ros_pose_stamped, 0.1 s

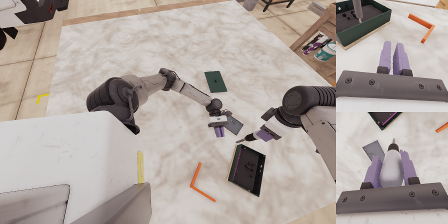R 536 118 1056, 9 -20 -98, -89 -46 1, 34. L 474 171 835, -3 -99 -14, -100 3 0, 9. Base. Camera 167 60 1455, 5 42 -91, 99 -12 0
right_pose: {position: {x: 0.5357, y: 0.1184, z: 1.0559}, orientation: {x: 0.849, y: -0.517, z: 0.089, w: 0.061}}
right_gripper: {position: 0.0343}
left_pose: {position: {x: 0.4738, y: 0.1709, z: 0.8353}, orientation: {x: 0.527, y: -0.543, z: 0.456, w: 0.469}}
left_gripper: {position: 0.0087}
base: {forward: 0.0000, left: 0.0000, turn_left: 0.000}

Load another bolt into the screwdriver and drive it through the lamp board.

right_pose: {position: {x: 0.5765, y: 0.0929, z: 1.0513}, orientation: {x: 0.849, y: -0.517, z: 0.092, w: 0.060}}
right_gripper: {position: 0.0135}
left_pose: {position: {x: 0.5011, y: 0.1575, z: 0.8399}, orientation: {x: 0.534, y: -0.547, z: 0.448, w: 0.464}}
left_gripper: {position: 0.0094}
